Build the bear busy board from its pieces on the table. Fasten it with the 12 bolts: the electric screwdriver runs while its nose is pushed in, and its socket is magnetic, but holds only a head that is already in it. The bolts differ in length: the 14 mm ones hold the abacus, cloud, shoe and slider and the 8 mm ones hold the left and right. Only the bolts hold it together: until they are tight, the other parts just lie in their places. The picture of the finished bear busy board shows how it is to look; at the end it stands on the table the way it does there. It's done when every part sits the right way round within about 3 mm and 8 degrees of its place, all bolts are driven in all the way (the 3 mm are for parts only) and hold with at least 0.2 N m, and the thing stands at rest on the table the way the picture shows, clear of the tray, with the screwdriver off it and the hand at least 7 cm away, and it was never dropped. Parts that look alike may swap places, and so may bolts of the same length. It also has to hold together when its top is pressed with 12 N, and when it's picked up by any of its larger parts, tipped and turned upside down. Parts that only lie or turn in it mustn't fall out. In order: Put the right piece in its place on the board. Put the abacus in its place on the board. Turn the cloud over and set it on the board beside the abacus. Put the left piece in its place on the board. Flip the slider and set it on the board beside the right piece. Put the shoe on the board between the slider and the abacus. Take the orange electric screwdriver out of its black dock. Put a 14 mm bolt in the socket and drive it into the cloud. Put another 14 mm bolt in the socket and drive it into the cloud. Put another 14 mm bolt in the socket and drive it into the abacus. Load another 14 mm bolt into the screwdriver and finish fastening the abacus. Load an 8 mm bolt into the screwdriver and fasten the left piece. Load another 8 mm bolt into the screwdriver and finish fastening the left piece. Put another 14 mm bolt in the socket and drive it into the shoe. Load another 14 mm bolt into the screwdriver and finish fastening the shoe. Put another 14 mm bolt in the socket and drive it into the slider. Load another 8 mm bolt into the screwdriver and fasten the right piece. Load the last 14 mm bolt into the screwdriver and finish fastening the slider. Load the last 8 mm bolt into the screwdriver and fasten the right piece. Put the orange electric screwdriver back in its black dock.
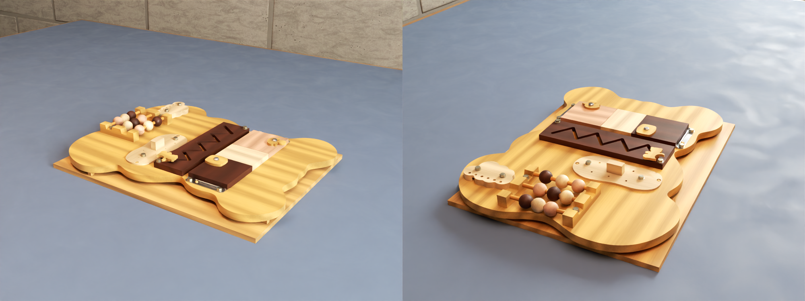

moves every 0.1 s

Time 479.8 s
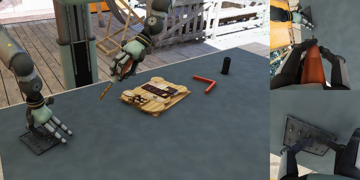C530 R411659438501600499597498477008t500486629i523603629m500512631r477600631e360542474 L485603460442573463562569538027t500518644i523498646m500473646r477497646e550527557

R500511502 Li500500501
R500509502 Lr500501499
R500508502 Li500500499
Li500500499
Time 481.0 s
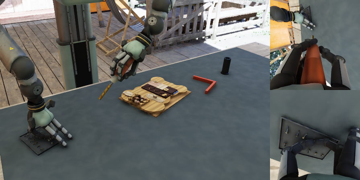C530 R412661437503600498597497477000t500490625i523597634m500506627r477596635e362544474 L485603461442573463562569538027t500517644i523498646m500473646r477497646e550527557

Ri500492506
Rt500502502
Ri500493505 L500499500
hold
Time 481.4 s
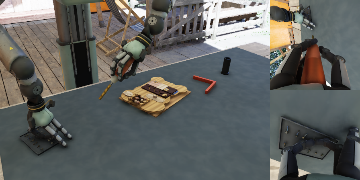C530 R412661437503600498597497477000t500490626i523596635m500506628r477596635e361544474 L485603460442572463562569538027t500517644i523498646m500473646r477497646e550527557

Ri500493505
Rm500497499r500493505
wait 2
Re499529512
Rt500502501
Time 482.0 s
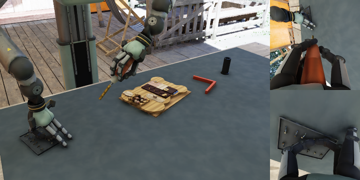C530 R412661437504600498597496477000t500491626i523593637m500506628r477594637e360548476 L485603461442572463562569538027t500517644i523498646m500473646r477497646e550528557

R495506504m500497499r500494504
R496503504
R496499504
R496495504m500496499r500494504
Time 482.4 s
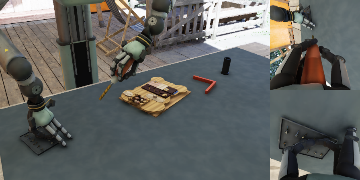C530 R412660438503600499597497477000t500491627i523592638m500506629r477592638e359550477 L485603460442573463562569538027t500517644i523498646m500473646r477497646e550528557

R496491503t500502500r500494504
R498487502t500503499m500496498r500495503
R500486502m500496498r500496502
hold
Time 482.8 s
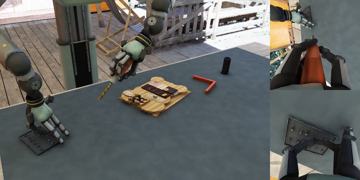C530 R411656438502600499597498477000t500491628i523587642m500506629r477585642e357548477 L485603460442573463562569538027t500517644i523498646m500473646r477497646e550528557

R500497501m500495498r500497502
Rr500496502
Rt500503498
Rr500499500
Rt500504498r500499500
Rr500498501
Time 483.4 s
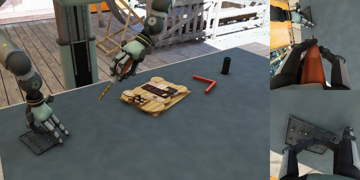C530 R411656438501600499597499477000t500491628i523587642m500506630r477580644e357548477 L485603460442573463562569538027t500517644i523498646m500473646r477497646e550528557

Rr500497501
Rr500497501
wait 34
Rt500504497m500496498
hold
hold
hold
hold
hold
hold
hold
hold
hold
hold
hold
hold
hold
hold
hold
hold
hold
hold
hold
hold
hold
hold
hold
hold
hold
hold
R500495501 L496498501
R500485501 L485499501
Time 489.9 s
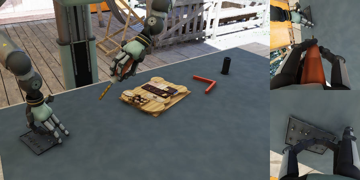C530 R411655438501600499597499477000t500491628i523587642m500506630r477578645e357548477 L484603460442573463562569538027t500517644i523498646m500473646r477497646e550528557

R501477501501502498500 L473499500
R502475502503505496500 L462499498
R502477502505508494500 L457498497e481503481
R503481502508512490500 L453498496
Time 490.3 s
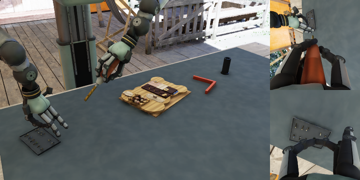C530 R412645438507600503595494470000t500492628i523587642m500506630r477578645e353544477 L469603459442573463562569538027t500517644i523498646m500473646r477497646e544530551

R504486503511516487500 L454498496
R504489504514519486500 L454500497
R504491503516520486500 L461501496e476504482
R505491504518520486500 L470505495
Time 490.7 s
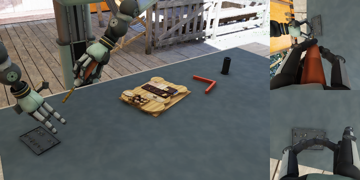C530 R414641439530594517581485443000t500492628i523587641m500506630r477578645e348544479 L449604457442573463562569538027t500517644i523498646m500473646r477497646e534532543

R506491504519519487500 L479508494
R506491504521519488500 L485511495
R506491504521517489500 L489510496
R505492504518514491500e517502493
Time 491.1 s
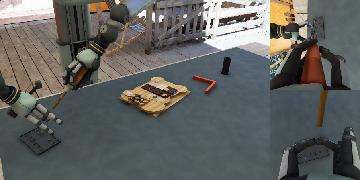C530 R417637440553578532559492420000t500492628i523587641m500506630r477578645e351547479 L441609454442573463562569538027t500517644i523498646m500473646r477497646e527536539

R504493503514510494500
R502495502507505497500 L501498502
Re506499497
hold
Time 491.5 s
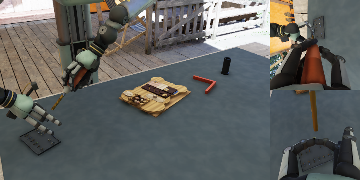C530 R418635441561570536551500414000t500492628i523587641m500506630r477578645e354547477 L441610453442573463562569538027t500517644i523498646m500473646r477497646e526536539

hold
hold
hold
Rm500497499
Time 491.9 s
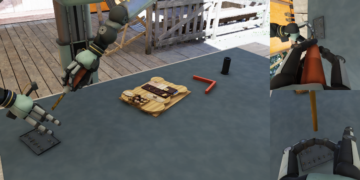C530 R418635440561571536551500414000t500492628i523587641m500506630r477578645e354546477 L441610453442573463562569538027t500517644i523498646m500473646r477497646e526536539

Ri500503498m500498499r500501500
Rt500503498i500504497m500498500r500504498
Ri500505496r500506497
Ri500505496
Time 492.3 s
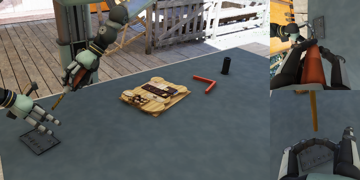C530 R418635440561571536551500414000t500492628i523587641m500506630r477582643e354546477 L441610453442573463562569538027t500517644i523498646m500473646r477497646e526536539

Rr500504498
Ri500506496r500503499
Rr500502499
hold
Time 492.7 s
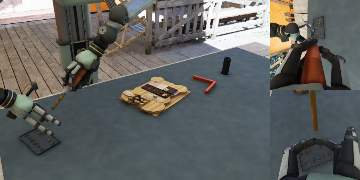C530 R418635441561571536551500414000t500492628i523591638m500506630r477585641e354546477 L441610453442573463562569538027t500517644i523498646m500473646r477497646e526536539

hold
hold
Rt500504497m500497499
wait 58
L500499503
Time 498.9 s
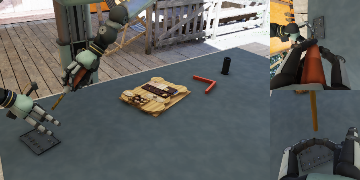C530 R418635440561571536551500414000t500492628i523593637m500506630r477586641e354546477 L441610453442573463562569538027t500517644i523498646m500473646r477497646e526536539

L498502505
L496504505
L496503503
L496502500
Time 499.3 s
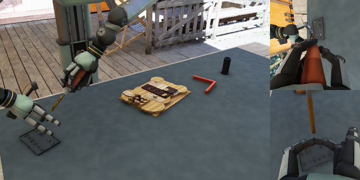C530 R418635441561571536551500414000t500492628i523593637m500506630r477586641e354546477 L439612454442573463562569538027t500517644i523498646m500473646r477497646e526537539

L496502500
L497501500
R501498502 L498500500
L498500500
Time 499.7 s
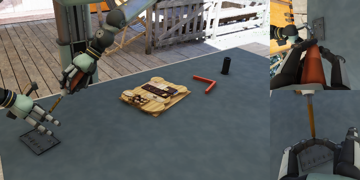C530 R418635440561571536551500414000t500492628i523593637m500506630r477586641e354546477 L438613453442573463562569538027t500517644i523498646m500473646r477497646e524538539

L499500501
R500498503 L499500501
L499500501
L498500501
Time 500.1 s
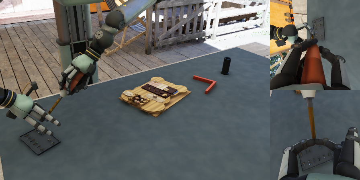C530 R418635440561571536551500414000t500492628i523593637m500506630r477586641e354546477 L437614453442573463562569538027t500517644i523498646m500473646r477497646e523539538

L497501500
L497502500
L496503501
L496503502
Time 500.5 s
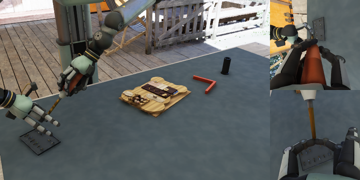C530 R417636440561571536551500414000t500492628i523593637m500506630r477586641e354546477 L436615453442572463562569538027t500517644i523498646m500473646r477497646e522539538

L497503502
L497502501
hold
L497501501
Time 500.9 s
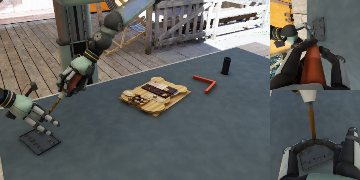C530 R417635440561571536551500414000t500492628i523593637m500505630r477586641e354546477 L436615452442573463562569538027t500517644i523498646m500473646r477497646e521539538

Li500501500
L498501502
hold
Rt500503498
